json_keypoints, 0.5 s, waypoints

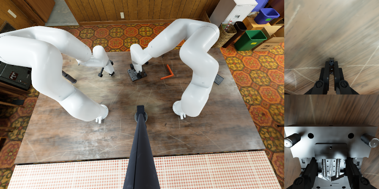R 416 15 33, -1 0 -100, -92 -38 0, 57. L 417 262 31, 0 0 -100, 61 80 0, 9. Camera -104 -3 782, 36 -2 -93, -5 -100 0
{"right": {"points": [417.0, 15.1, 153.0, 451.6, 30.0, 32.8, 380.8, 0.8, 33.2]}, "left": {"points": [416.8, 262.1, 151.3, 425.5, 273.2, 31.3, 408.1, 250.4, 31.3]}}

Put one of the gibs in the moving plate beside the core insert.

{"right": {"points": [417.9, 14.1, 174.2, 452.5, 29.0, 54.0, 381.7, -0.2, 54.4]}, "left": {"points": [417.6, 261.1, 172.3, 423.7, 269.0, 52.3, 411.3, 252.7, 52.3]}}
